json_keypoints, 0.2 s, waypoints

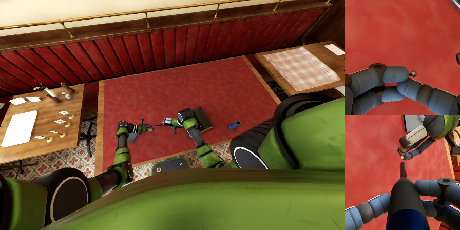R 417 -39 935, 33 70 -64, 35 54 77, 19, tips 0 -17 127, 12 20 131, -12 16 130. L 464 82 822, 27 -59 -76, -64 -70 32, 0, tips 0 3 128, 12 -3 130, -12 -3 130. Base. Camera 94 -14 1737, 43 -10 -90, -23 -97 0
{"right": {"points": [377.2, -122.9, 1010.9, 410.6, -49.8, 919.8, 424.1, -29.2, 949.4], "thumb": [0.0, -17.4, 127.1], "index": [11.5, 20.1, 130.5], "middle": [-11.5, 16.3, 129.6]}, "left": {"points": [431.6, 152.3, 913.7, 457.8, 74.8, 825.3, 470.5, 88.9, 819.0], "thumb": [0.0, 3.1, 128.2], "index": [11.5, -2.7, 130.3], "middle": [-11.5, -3.3, 130.4]}, "base": [0.0, 0.0, 0.000]}

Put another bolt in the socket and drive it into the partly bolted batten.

{"right": {"points": [377.2, -123.4, 1011.1, 413.2, -46.0, 925.9, 421.4, -33.4, 944.0], "thumb": [0.0, -2.3, 118.1], "index": [11.5, 5.2, 123.5], "middle": [-11.5, 5.2, 123.5]}, "left": {"points": [431.0, 152.3, 913.7, 457.2, 74.8, 825.4, 470.0, 88.9, 819.1], "thumb": [0.0, 1.0, 127.0], "index": [11.5, -0.7, 129.1], "middle": [-11.5, -1.1, 129.2]}, "base": [0.0, 0.1, 0.000]}
